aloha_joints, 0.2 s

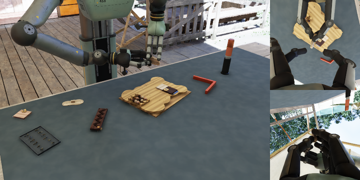R joints 60 46 -123 121 50 -8 -35, 467 12 202, 62 79 -1, -78 61 16, 1, tips 0 -10 144, 23 1 144, 0 9 147, -23 3 145. L joints 113 16 -110 104 -71 19 138, 485 38 245, -1 0 -100, -77 64 0, 42, tips 0 31 129, 23 -101 131, 0 -29 131, -23 -102 129. Torso joints 748. Base. Camera 1340 -570 644, -75 44 -50, 51 86 0
[1.981, 0.278, -1.928, 1.823, -1.238, 0.325, 2.406, 0.33, 0.000, 0.031, 0.129, 0.023, -0.101, 0.131, 0.000, -0.029, 0.131, -0.023, -0.102, 0.129, 1.042, 0.811, -2.150, 2.108, 0.881, -0.142, -0.619, 0.01, 0.000, -0.010, 0.144, 0.023, 0.001, 0.144, 0.000, 0.009, 0.147, -0.023, 0.003, 0.145, 0.748, 0.000, 0.000, 0.000]

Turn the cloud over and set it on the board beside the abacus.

[1.984, 0.278, -1.926, 1.823, -1.240, 0.329, 2.406, 0.33, 0.000, 0.031, 0.129, 0.023, -0.103, 0.128, 0.000, -0.029, 0.130, -0.023, -0.102, 0.129, 1.050, 0.809, -2.155, 2.114, 0.886, -0.154, -1.051, 0.00, 0.000, -0.002, 0.140, 0.023, 0.001, 0.144, 0.000, -0.005, 0.140, -0.023, 0.001, 0.144, 0.746, 0.000, 0.000, 0.000]
